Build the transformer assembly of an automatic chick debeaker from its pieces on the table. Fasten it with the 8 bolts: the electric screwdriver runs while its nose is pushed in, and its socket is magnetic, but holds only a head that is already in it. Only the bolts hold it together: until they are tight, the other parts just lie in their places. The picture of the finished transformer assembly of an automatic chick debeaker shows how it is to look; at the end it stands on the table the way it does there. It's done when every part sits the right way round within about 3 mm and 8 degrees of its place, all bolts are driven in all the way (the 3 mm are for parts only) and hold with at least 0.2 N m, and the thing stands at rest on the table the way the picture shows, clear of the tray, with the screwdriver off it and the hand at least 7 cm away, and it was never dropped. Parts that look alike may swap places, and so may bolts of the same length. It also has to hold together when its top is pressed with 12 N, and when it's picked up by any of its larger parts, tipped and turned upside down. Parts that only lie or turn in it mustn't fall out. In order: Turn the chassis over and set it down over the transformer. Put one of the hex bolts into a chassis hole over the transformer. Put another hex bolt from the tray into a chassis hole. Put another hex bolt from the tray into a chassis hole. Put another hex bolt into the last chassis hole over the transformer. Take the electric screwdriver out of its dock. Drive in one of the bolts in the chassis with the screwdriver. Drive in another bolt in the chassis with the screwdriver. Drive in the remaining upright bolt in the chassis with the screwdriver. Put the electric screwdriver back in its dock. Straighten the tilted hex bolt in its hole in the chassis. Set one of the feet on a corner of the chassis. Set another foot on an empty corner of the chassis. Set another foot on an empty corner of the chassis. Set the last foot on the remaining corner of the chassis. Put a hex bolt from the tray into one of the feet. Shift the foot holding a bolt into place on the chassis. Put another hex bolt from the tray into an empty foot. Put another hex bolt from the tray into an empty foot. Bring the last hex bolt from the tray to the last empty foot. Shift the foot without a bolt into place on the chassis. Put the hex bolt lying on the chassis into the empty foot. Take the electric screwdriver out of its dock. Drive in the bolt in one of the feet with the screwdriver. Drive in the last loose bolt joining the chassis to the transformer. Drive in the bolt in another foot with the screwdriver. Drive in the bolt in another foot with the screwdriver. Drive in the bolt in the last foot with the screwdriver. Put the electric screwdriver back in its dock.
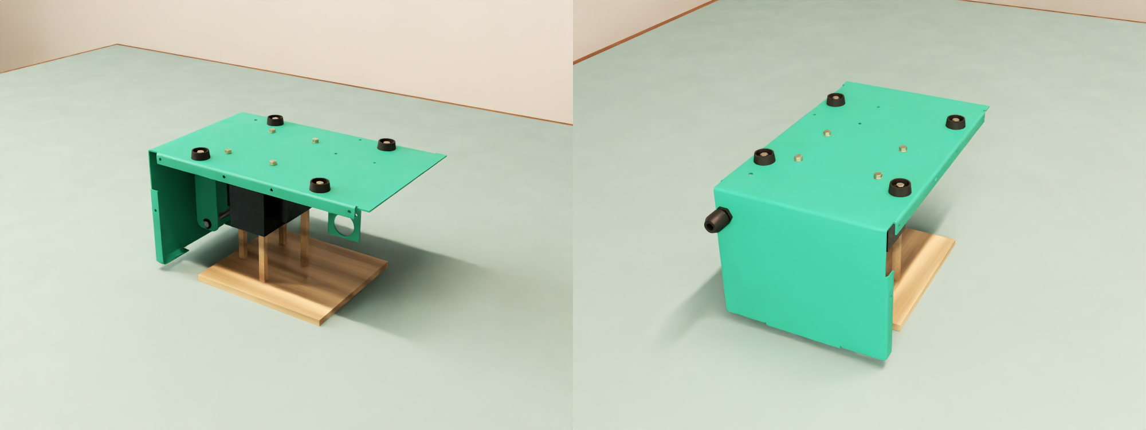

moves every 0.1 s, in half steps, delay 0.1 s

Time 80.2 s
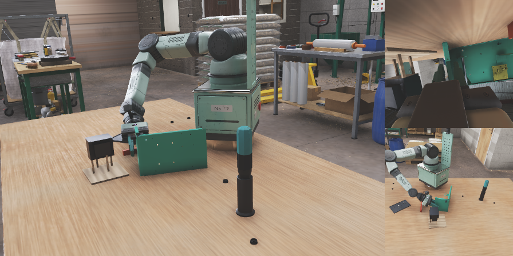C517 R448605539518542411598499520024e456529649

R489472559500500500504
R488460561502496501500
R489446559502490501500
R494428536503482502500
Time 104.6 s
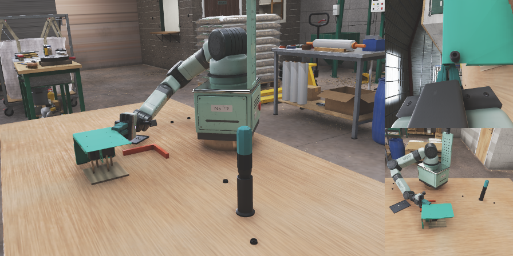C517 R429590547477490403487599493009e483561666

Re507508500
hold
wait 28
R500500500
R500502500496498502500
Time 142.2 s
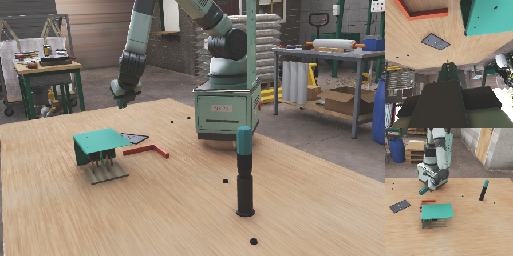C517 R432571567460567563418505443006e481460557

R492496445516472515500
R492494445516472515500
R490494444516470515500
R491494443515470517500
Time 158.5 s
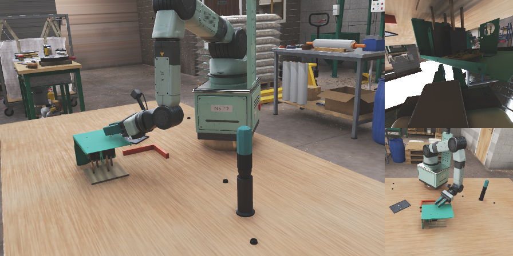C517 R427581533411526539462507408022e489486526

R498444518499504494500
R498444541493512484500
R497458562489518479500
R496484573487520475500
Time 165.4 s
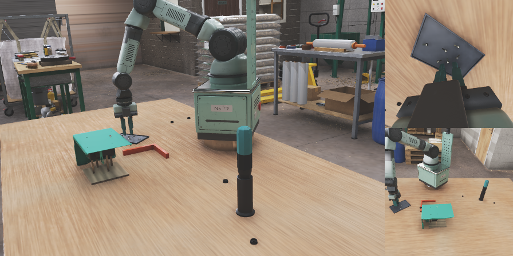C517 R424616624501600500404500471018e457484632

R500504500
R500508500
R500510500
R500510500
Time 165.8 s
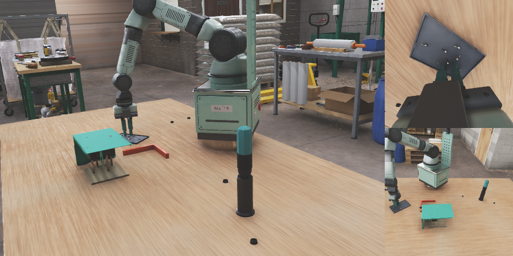C517 R424618624501600500404501471014e457484632

R500506500500500500496
hold
R500502500500500500497
hold
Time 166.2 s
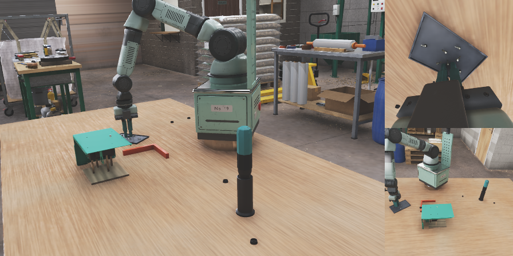C517 R424619624501600500404501471006e456485632

R500502500500500500497
hold
hold
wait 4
Re503504514
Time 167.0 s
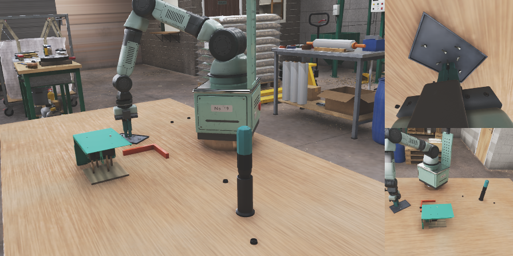C517 R424619624501600500404501471006e456485632

hold
hold
hold
hold
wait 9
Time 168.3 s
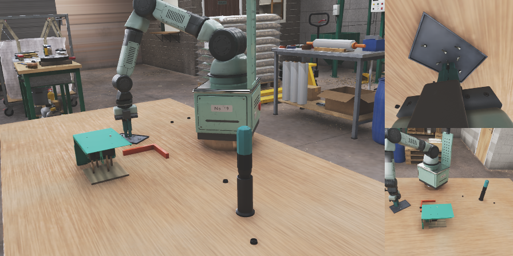C517 R424619624501600500404501471006e457486633

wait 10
R500494500
R500484500
R500468500
R501454498
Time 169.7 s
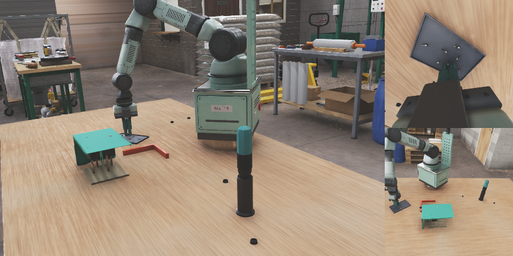C517 R424616624501600500404501471006e458485633

R501436491504496500500
R500420481510492504500
R500410469516488505500
R501412458520484506500
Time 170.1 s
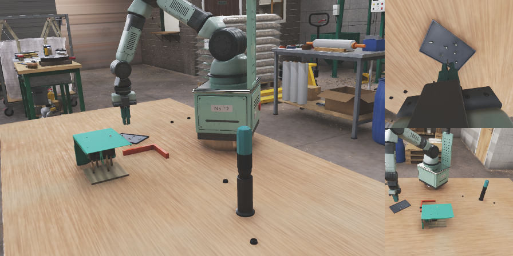C517 R424598620498600507406500466006e465469626

R500420448522482509500
R499428445526482512500
R499436445528480513500
R499446442526478514500
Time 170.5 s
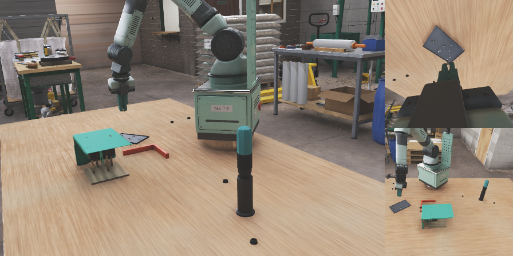C517 R424584610489597522411500454006e470458609

R499458442525480513500
R498466440524480515500
R497476441523480517500
R496482439524478518500
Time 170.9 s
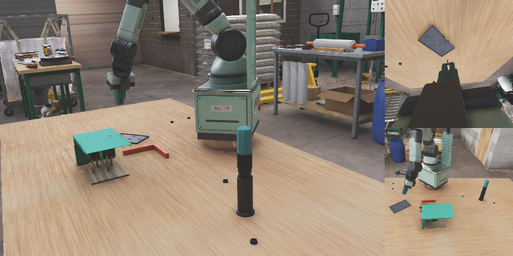C517 R424575598473589536419500441006e477452590

R498488440523478519500
R498490440522480521500
R498492440520480520500
R496492436519478522500
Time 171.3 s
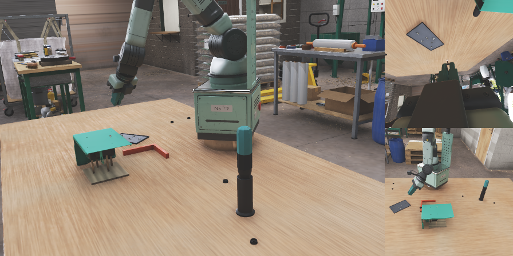C517 R423572583452575545431500427006e480453571

R496496436519480522500
R498496435518480523500
R498496435517478525500
R497494434517478525500
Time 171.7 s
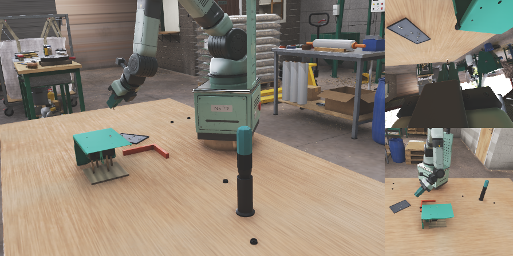C517 R422571568433559545444500417006e481459558

R497492434516480524500
R498492435515480526500
R498494435513478527500
R498500432512478526500
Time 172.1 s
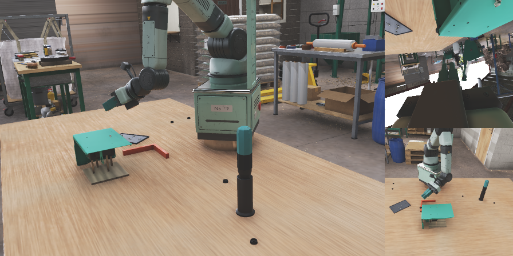C517 R422569554417539539458500409006e483467546

R500520441509482523500
R501546453507486519500
R501554472504490512500
R500548488503496507500
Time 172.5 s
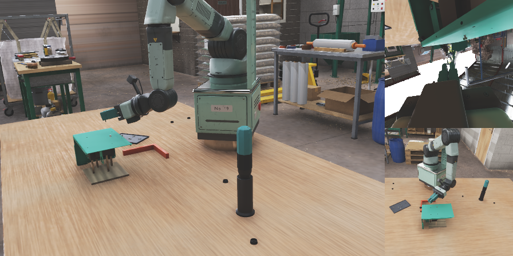C517 R422577544408525531468500405006e482481534

R499538497
R499526502
R500516500
R500508500
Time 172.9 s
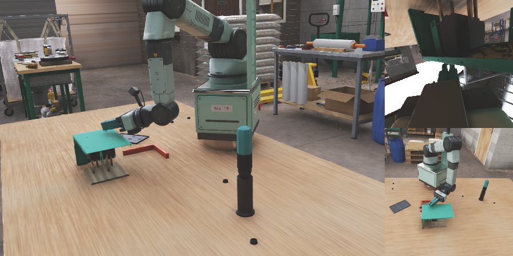C517 R422583543408524531468501405006e480488531

hold
hold
hold
Re485500512
hold
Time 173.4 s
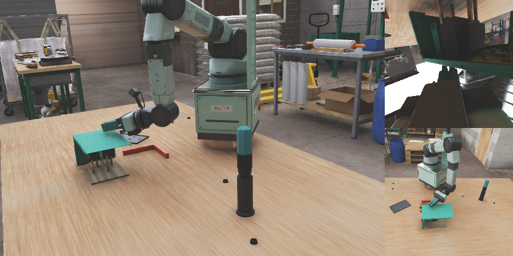C517 R422583543408524531468501405006e479488532

hold
hold
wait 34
R500504500499500502500
R500504500501500503500
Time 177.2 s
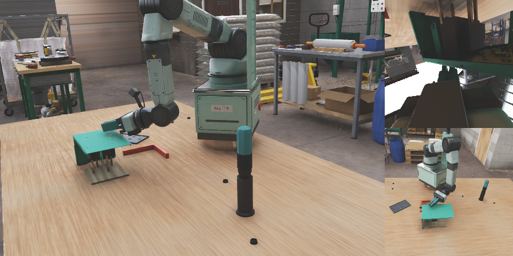C517 R422584543408524531468500405006e478489532

R500504500
R500504500
R500506500
R500506500
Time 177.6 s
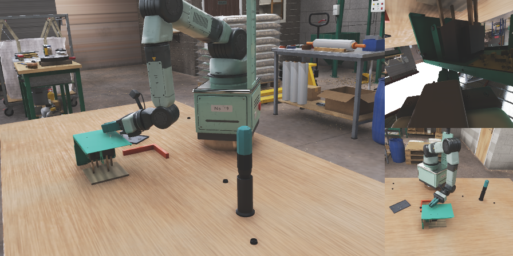C517 R422585543408523531468500405006e478490532

R500504500
R500502500
R500502500
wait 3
Re505500496
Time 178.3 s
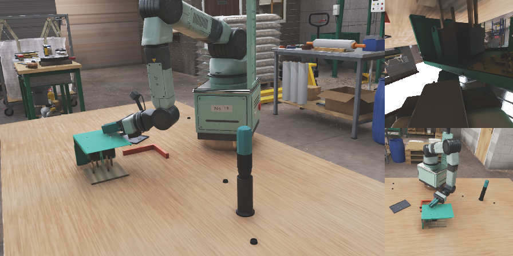C517 R422585543408522531468500405006e478491531

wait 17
R500500500
R500500500500500500506
hold
hold
hold
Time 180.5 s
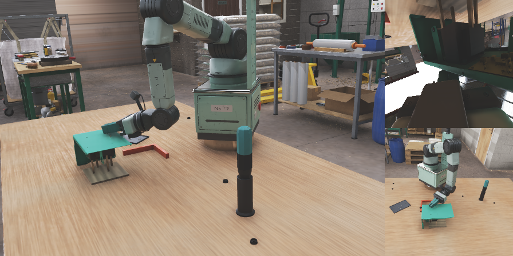C517 R422585543408522531468500405006e479491531

hold
hold
hold
R500498500
R500494500500500500510
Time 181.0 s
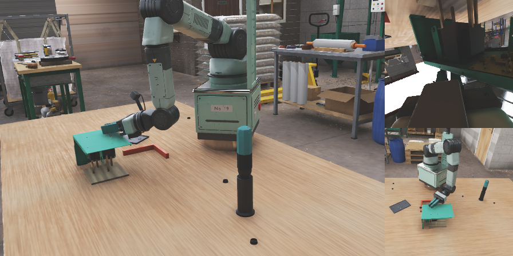C517 R422585543408522531468500405012e479491531

R500494500
hold
hold
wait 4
Re510500492
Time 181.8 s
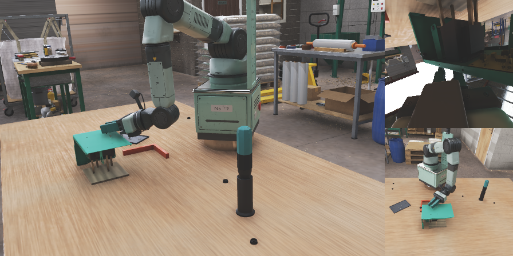C517 R422584543408522531468500405022e479490531

hold
hold
hold
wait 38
R500494500
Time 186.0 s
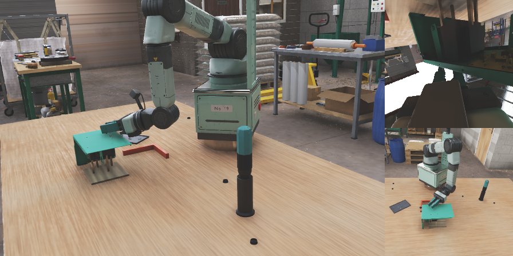C517 R422584543408522531468500405022e480490530

R500482500
R499466502
R500450504498502499500
R499444516497510493500
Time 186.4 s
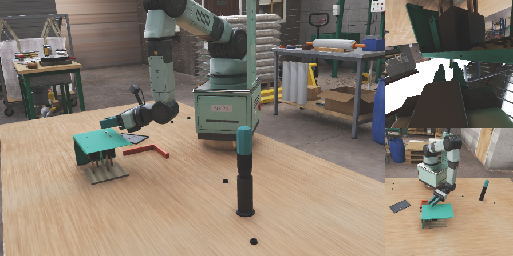C517 R421579544408523531468500405022e481486531

R501448532496518488500
R500464545493526484500
R501484548491530480500
R501498550488530481500
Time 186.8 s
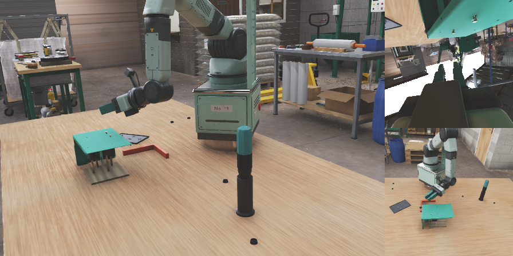C517 R422569552418535546451501413022e482470543

R501504550488530481500
R501506550486530482500
R502506549485530483500
R503506547485530483500
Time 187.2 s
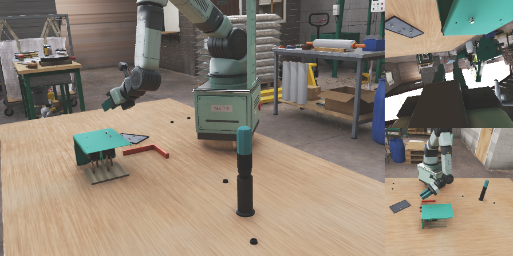C517 R422570562434549557435500424022e480466549

R503506547485530483500
R503504547484530485500
R503504547482530487500
R503502547481532488500
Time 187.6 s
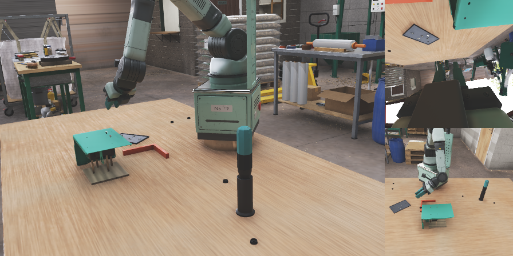C517 R423572574457564563418500443022e476461562

R503504544481532488500
R502504546480532490500
R503504544479530492500
R503506544479528492500
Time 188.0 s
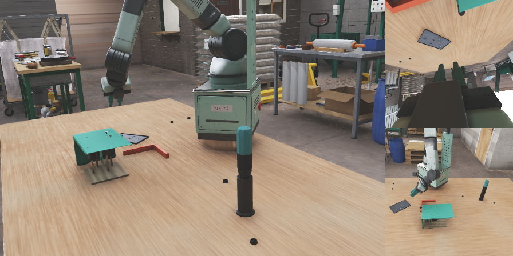C517 R423572583475575561408500462022e474459570

R501508543479530492500
R502508542478530493500
R501508543479530496500
R500512540478530498500
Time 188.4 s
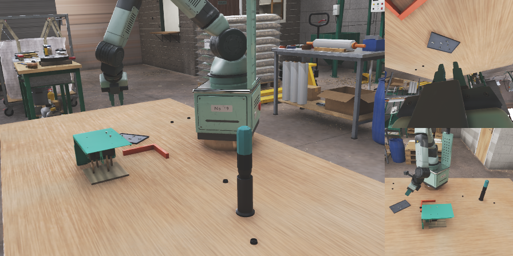C517 R424574592492585552401501484022e471458581

R500516540477530499500
R499520542477530499500
R499524539478530501500
R499528539477532502500
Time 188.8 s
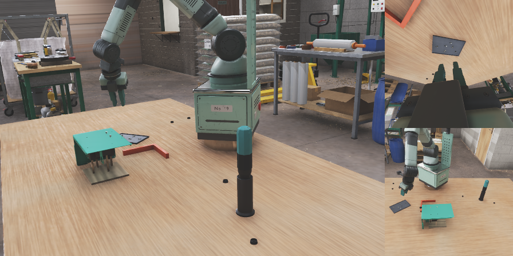C517 R424578601503593537400500507022e469458593

R496534540479530503500
R496540540478530505500
R496546540478530505500
R496554540479530508500
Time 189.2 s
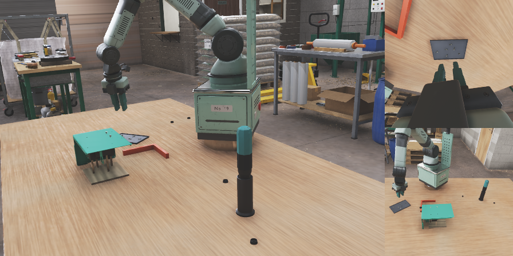C517 R423586610507598520405501530022e466461605

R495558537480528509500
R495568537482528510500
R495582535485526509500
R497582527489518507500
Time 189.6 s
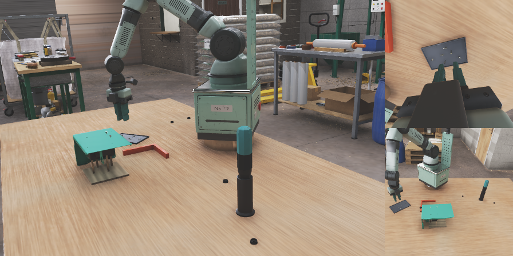C517 R422600618503600504413500550022e462469618

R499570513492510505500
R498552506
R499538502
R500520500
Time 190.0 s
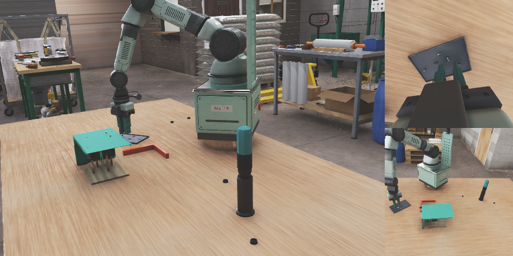C517 R422614621501600499417501556022e456481625

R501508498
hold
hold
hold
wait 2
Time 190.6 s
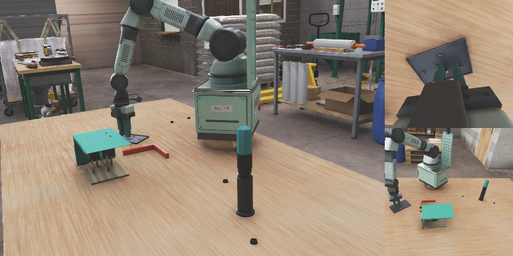C517 R422616621501600500417501556022e455483624

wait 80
R500498500
R500490500
R500480500500502500500
R499478502500514500500
R497482501500528500500
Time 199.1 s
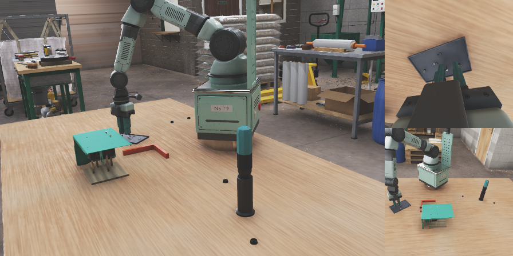C517 R422613621500600500418501557022e456481624

R497490501500534500500
R499498502500536500500
R499502502500538500500
R497502501500538500500
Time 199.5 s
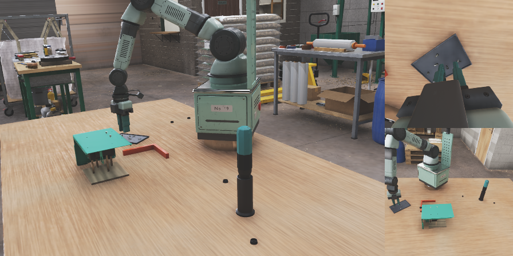C517 R421612621500600500438501579022e456479622

R497502501500538500500
R497502501500538500500
R499502502500538500500
R497502501500536500500
